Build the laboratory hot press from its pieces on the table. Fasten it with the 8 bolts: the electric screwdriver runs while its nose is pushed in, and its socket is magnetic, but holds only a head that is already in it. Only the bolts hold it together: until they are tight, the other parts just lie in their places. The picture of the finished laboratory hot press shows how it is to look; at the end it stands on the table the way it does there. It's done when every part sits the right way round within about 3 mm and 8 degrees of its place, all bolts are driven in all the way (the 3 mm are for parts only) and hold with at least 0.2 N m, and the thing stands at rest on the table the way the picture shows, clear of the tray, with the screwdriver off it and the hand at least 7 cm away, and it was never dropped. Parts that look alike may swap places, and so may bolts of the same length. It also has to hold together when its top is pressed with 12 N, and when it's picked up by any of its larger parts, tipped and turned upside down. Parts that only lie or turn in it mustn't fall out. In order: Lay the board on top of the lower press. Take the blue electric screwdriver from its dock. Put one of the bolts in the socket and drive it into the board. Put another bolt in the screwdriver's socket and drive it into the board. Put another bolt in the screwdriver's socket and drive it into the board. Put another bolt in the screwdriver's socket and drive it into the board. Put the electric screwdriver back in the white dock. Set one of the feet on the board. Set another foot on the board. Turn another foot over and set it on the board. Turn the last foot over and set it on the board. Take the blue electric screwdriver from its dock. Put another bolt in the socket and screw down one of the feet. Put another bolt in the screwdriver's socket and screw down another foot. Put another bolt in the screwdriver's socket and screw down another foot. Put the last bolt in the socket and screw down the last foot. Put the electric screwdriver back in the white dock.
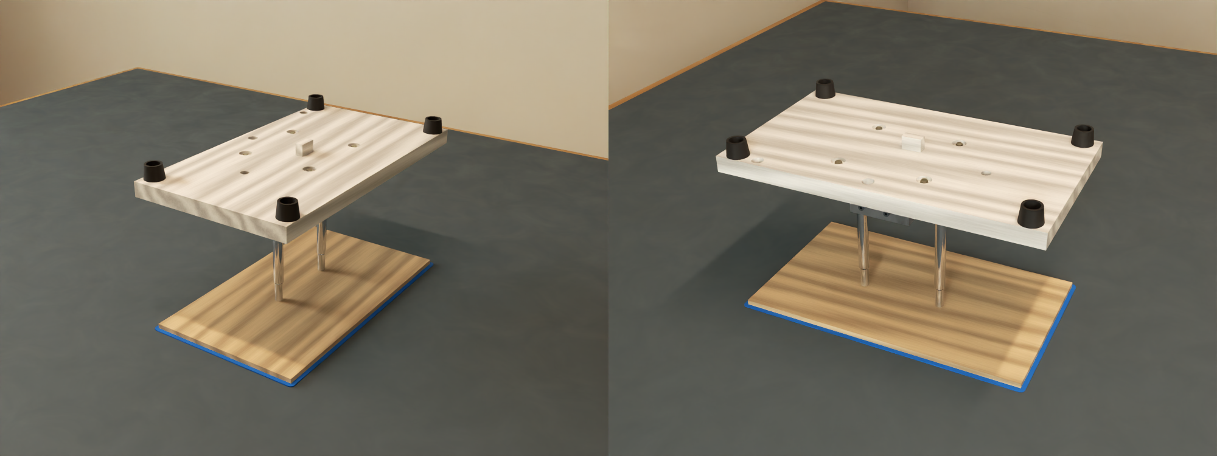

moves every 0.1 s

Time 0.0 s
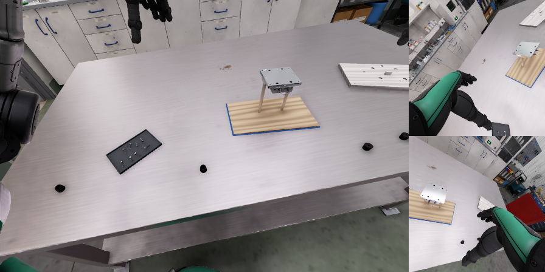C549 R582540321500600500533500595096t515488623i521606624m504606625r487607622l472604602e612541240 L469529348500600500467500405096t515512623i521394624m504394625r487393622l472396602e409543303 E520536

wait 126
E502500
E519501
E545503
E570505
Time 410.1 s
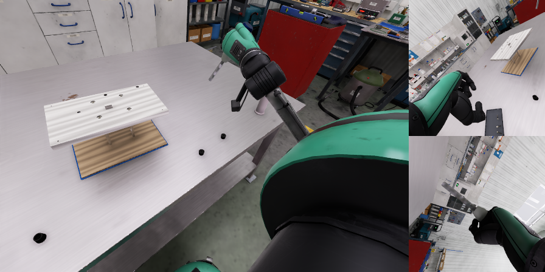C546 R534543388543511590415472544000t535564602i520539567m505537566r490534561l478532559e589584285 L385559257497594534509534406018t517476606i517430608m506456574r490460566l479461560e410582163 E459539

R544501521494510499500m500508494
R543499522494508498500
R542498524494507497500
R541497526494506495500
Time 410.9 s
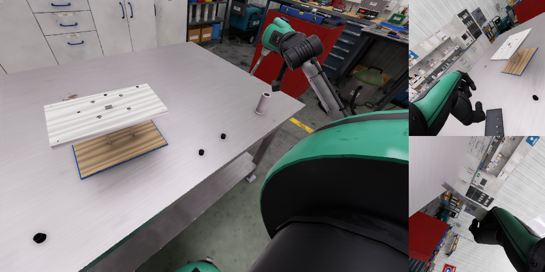C546 R570543409559516579420495560000t535564602i520539567m506537567r490534561l478532559e597571290 L385559257497594534509534406018t517476606i517430608m506456574r490460566l479461560e410582163 E459539

R536513528495500489500
R535518527496500489500
R533521525496500491500
R530523522497501493500i500505490r499511496
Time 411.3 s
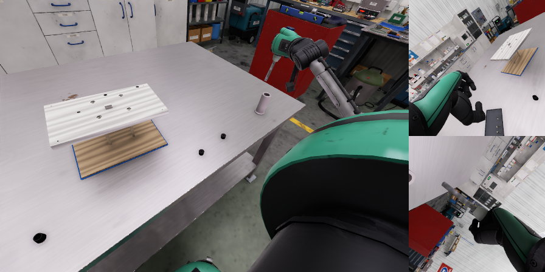C546 R585551421562512578421510561000t535564602i520539567m506537567r490534561l478532559e600565293 L385559257497594534509534406018t517476606i517430608m506456574r490460566l479461560e410582163 E459539

R525522518498501494500
R516522511498501496500
R508520505499501498500
R503517501
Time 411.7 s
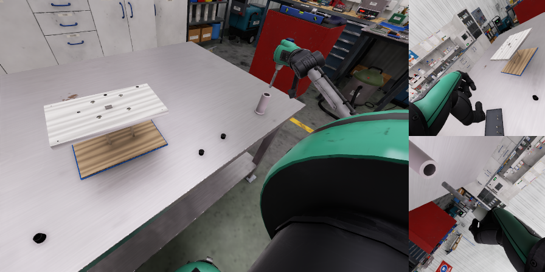C546 R592560425564509576423515562000t535564602i520539567m506537567r491534561l478532559e600564294 L385559257497594534509534406018t517476606i517430608m506456574r490460566l479461560e410582163 E459539

R500511499
R499504499
hold
hold
R500499500499500501500
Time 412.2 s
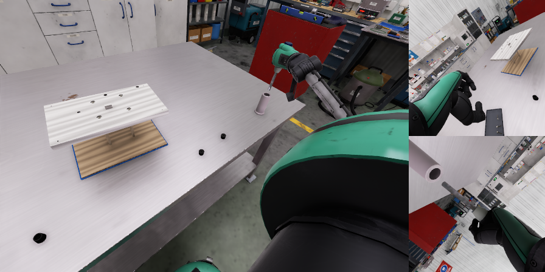C546 R591562425564509577423515562000t535564602i520539567m506537567r491534561l478532559e599565293 L385559257497594534509534406018t517476606i517430608m506456574r490460566l479461560e410582163 E459539

hold
Rl500508490
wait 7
Rr498512497
hold
Ri499505490
hold
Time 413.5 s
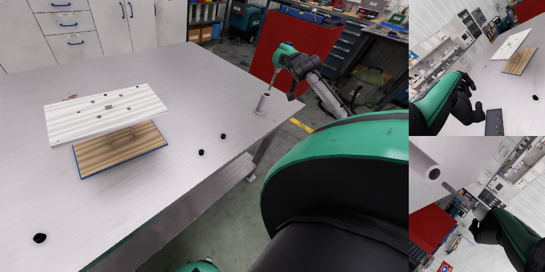C546 R591562425564510576423515562000t535564602i520539567m506537567r490534561l478532559e599565294 L385559257497594534509534406018t517476606i517430608m506456574r490460566l479461560e410582163 E459539

Rl501508489
Ri500505490
hold
Rr498511496
Rl500508489
hold
hold
hold
hold
hold
Ri501505490r499511496
hold
hold
hold
Rm499508494
Rl500508488
hold
Ri500505490
hold
Rm500508494
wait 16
Ri499505490
hold
hold
hold
R499501498i500505490
R499503498
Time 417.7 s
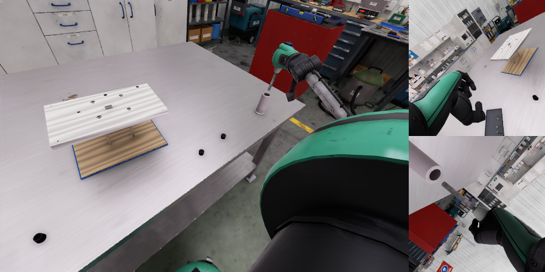C546 R591563425564510576423515562000t535564602i520539567m505537567r491534561l478532559e599565293 L385559257497594534509534406018t517476606i517430608m506456574r490460566l479461560e410582163 E459539

R498504497
R498504497
R498504497
R498504497r499512497
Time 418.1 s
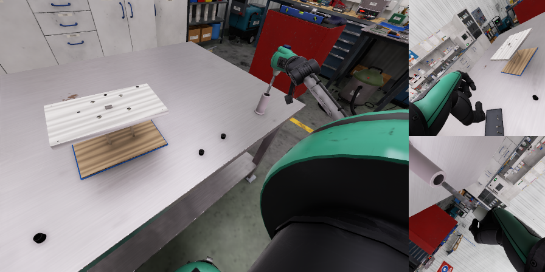C546 R591565424564510576423515562000t535564602i520539567m505537567r491534561l478532559e599567292 L385559257497594534509534406018t517476606i517430608m506456574r490460566l479461560e410582163 E459539

R499504498
R500504499i501505490l501508489
R500505499m500508493
R500505499
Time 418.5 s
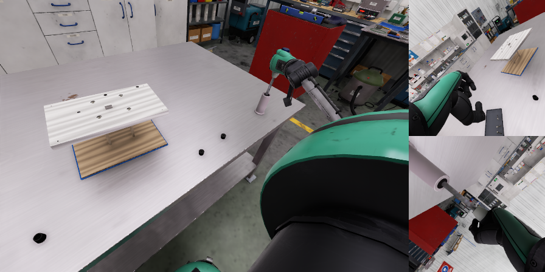C546 R590567423564510576423515562000t535564602i520539566m506537566r491534561l478532559e599568292 L385559257497594534509534406018t517476606i517430608m506456574r490460566l479461560e410582163 E459539

R500504500
R500504500l500508489
Rm500508494r498511496
Ri500505490
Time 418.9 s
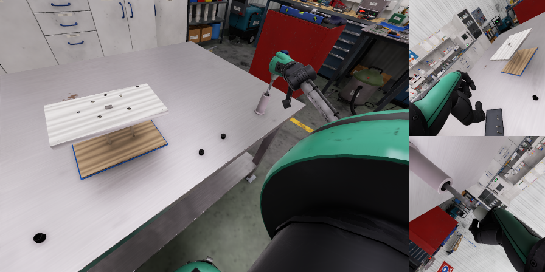C546 R590569423564510576423515562000t535564602i520539566m506537566r491534561l478532559e598569291 L385559257497594534509534406018t517476606i517430608m506456574r490460566l479461560e410582163 E459539

hold
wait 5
R499505499
R499514499
R500521499
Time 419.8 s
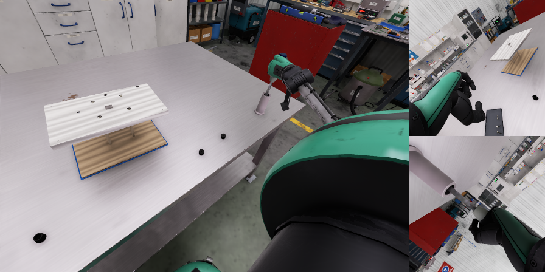C546 R590573423564510576423515562000t535564602i520539566m506537566r491534561l478532559e597570291 L385559257497594534509534406018t517476606i517430608m506456574r490460566l479461560e410582163 E459539

R500523499r498512497
R500521498
R500519498i499505490
R500516498
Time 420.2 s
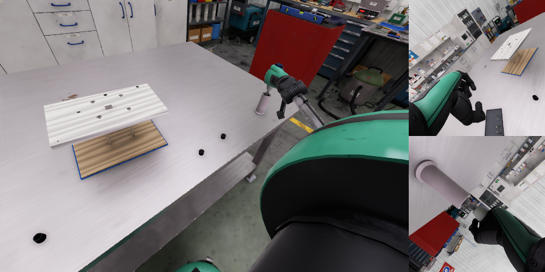C546 R590582423564510576423515562000t535564602i520539567m506537566r490534561l478532559e595575289 L385559257497594534509534406018t517476606i517430608m506456574r490460566l479461560e410582163 E459539

R500512499
R500508499
Rm499508494
hold
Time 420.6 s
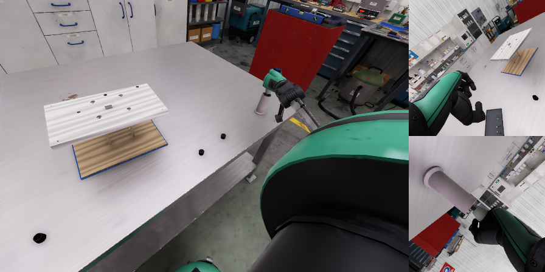C546 R590585423564510576423515562000t535564602i520539567m505537567r490534561l478532559e593577289 L385559257497594534509534406018t517476606i517430608m506456574r490460566l479461560e410582163 E459539

Ri500505490
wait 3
Rm500508494
R500500500
R501501500i501505490
R502503500
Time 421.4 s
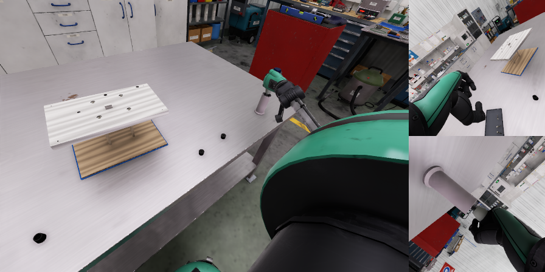C546 R591585423564510577423515562000t535564602i520539567m505537567r490534561l478532559e593577289 L385559257497594534509534406018t517476606i517430608m506456574r490460566l479461560e410582163 E459539

R501504500
R500505500
R500504500
R500505500r499511496
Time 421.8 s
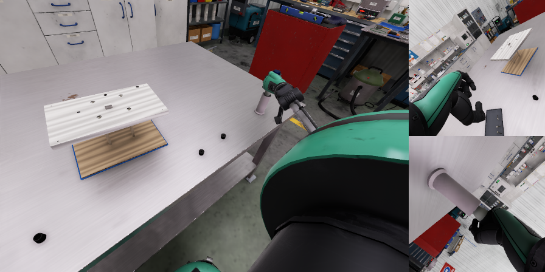C546 R591587423564510576423515562000t535564602i520539566m505537567r490534561l478532559e593578289 L385559257497594534509534406018t517476606i517430608m506456574r490460566l479461560e410582163 E459539

R500505499
R500505499
R500505499
R500505499
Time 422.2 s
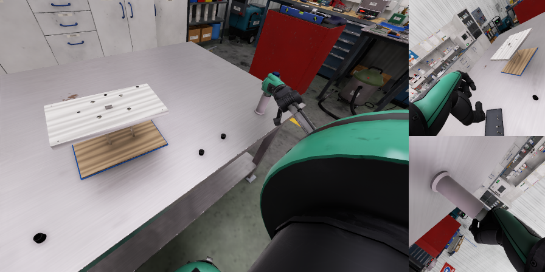C546 R591590423564510576423515562000t535564602i520539567m505537567r491534561l478532559e592579289 L385559257497594534509534406018t517476606i517430608m506456574r490460566l479461560e410582163 E459539

R500498499i500505489
hold
hold
hold
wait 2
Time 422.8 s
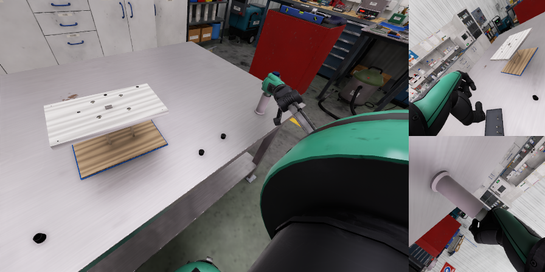C546 R591589423564510576423515562000t535564602i520539566m505537567r491534561l478532559e592579289 L385559257497594534509534406018t517476606i517430608m506456574r490460566l479461560e410582163 E459539

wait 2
Ri499505490
R500499499500500500500i500502499m500502499r500501500l500504497
Rt499495506i500497509m500502502
Rt496475519i500503536m500503520r499500514l501502501
Rt493452523i502531555m499529549r498515544l500503521
